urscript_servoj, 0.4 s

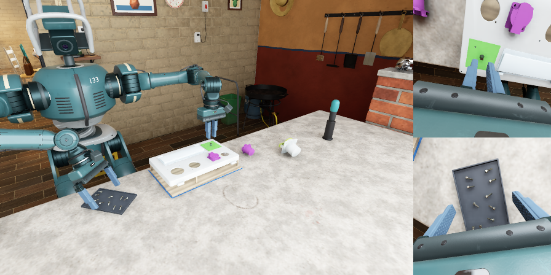R joints 91 32 -103 110 -111 59 43, 469 -35 33, 32 28 -90, 66 -75 0, 110. L joints 100 74 -96 98 -85 92 -157, 437 414 111, 0 -3 -100, -1 -100 3, 18. Torso joints 268. Base. Camera 1171 -115 530, -74 51 -43, 57 82 -1
servoj([1.5854, 0.5620, -1.7900, 1.9216, -1.9325, 1.0303, 0.7542]) # right
rq_move(1) # right
servoj([1.7506, 1.2912, -1.6781, 1.7028, -1.4900, 1.6117, -2.7340]) # left
rq_move(213) # left
set_torso([0.268])
set_base([0.000, 0.000, 0.0000])

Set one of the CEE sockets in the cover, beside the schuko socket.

servoj([1.6713, 0.7668, -1.7658, 1.9712, -1.6844, 1.0972, 0.2686]) # right
rq_move(43) # right
set_base([0.000, 0.000, -0.0006])
